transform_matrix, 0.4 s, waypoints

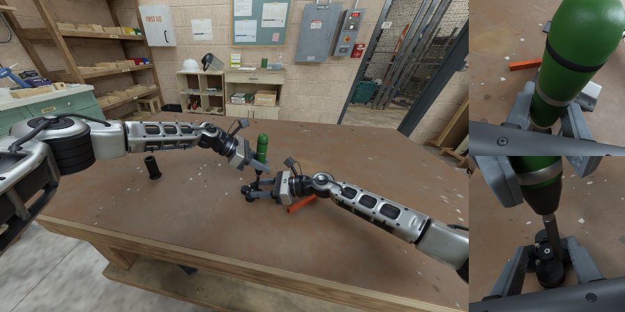R 521 -41 32, 25 88 -40, 96 -27 0, 50. L 533 -62 130, 4 -86 -50, -100 -5 0, 32. Base. Camera 126 7 444, 82 6 -57, 8 -100 0
right matrix: 0.106 0.962 0.251 0.521 0.385 -0.273 0.882 -0.041 0.917 0.004 -0.399 0.032; gripper: 0.050
left matrix: 0.021 -0.999 0.041 0.533 -0.503 -0.047 -0.863 -0.062 0.864 -0.002 -0.504 0.130; gripper: 0.032
base: 0.000 0.000 0.000

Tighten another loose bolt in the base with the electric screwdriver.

right matrix: 0.113 0.963 0.245 0.519 0.411 -0.270 0.871 -0.042 0.904 0.002 -0.427 0.019
left matrix: 0.021 -0.999 0.040 0.534 -0.504 -0.046 -0.863 -0.062 0.864 -0.002 -0.504 0.123; gripper: 0.021
